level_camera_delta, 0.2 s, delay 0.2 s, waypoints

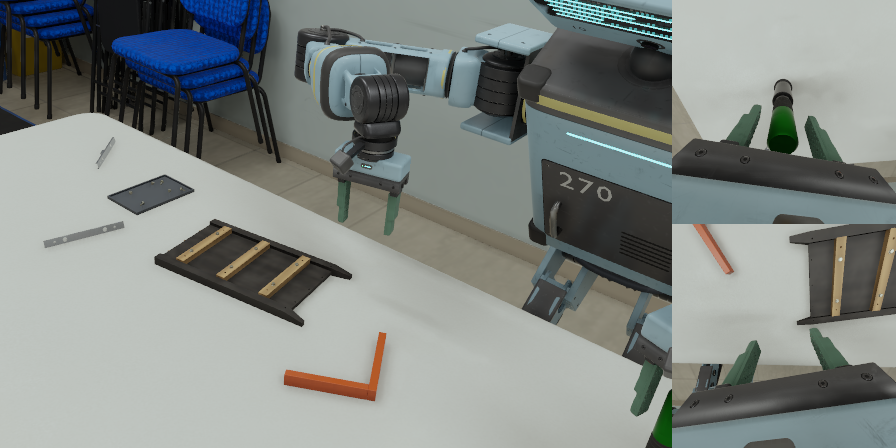R 93 558 987, 1 100 0, -91 1 41, 70. L 402 533 540, 0 100 0, -53 0 85, 62. Base. Camera 1461, 4 50 87, 100 -8 0

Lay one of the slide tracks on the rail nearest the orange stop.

R500500500 L504418510500501500500 B500500500
